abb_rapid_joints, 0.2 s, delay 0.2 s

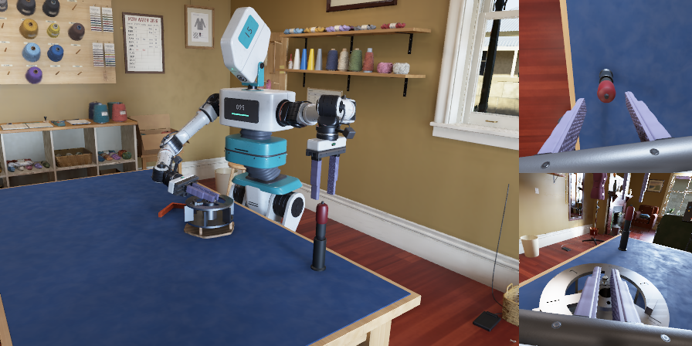R joints 53 13 -70 63 -45 55 -90, 464 155 125, -20 96 -21, 98 20 -2, 17. L joints 113 67 -108 51 95 -98 66, 459 622 247, 0 0 -100, 99 -12 0, 66. Torso joints 347. Base. Camera 1505 1232 622, -75 -61 -26, -64 77 3
T_ROB_R: MoveAbsJ [53.0,13.1,-70.2,62.8,-45.4,55.3,-90.3], vmax, fine, tool0;
T_ROB_R: g_MoveTo 16.6;
T_ROB_L: MoveAbsJ [113.4,66.7,-108.4,50.9,95.2,-98.2,66.0], vmax, fine, tool0;
T_ROB_L: g_MoveTo 65.7;
Set_torso [347.2];
Set_base [0.0,0.0,0.0];

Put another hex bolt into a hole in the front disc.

T_ROB_R: MoveAbsJ [53.9,14.5,-70.3,65.1,-45.5,54.9,-88.3], vmax, fine, tool0;
T_ROB_L: MoveAbsJ [113.5,66.7,-108.4,51.0,95.2,-98.2,66.1], vmax, fine, tool0;
